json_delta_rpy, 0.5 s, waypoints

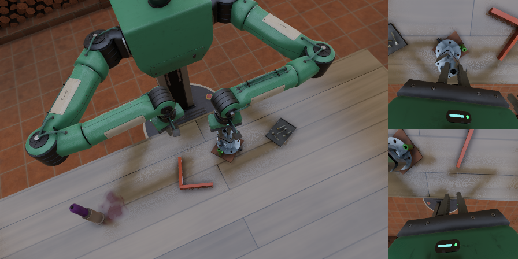R 394 -129 145, 0 0 -100, 21 -98 0, 18. L 478 48 127, -1 0 -100, -18 -98 0, 21. Camera 897 -158 1062, -45 10 -88, 39 92 -9

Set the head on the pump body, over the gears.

{"right": {"position": {"x": 0.1, "y": -0.1, "z": 0.0}, "rotation": {"roll": -0.1, "pitch": 0.0, "yaw": 0.0}}, "left": {"position": {"x": -2.2, "y": -0.4, "z": -0.8}, "rotation": {"roll": 0.0, "pitch": -0.1, "yaw": 0.0}, "grip": 0.00}}
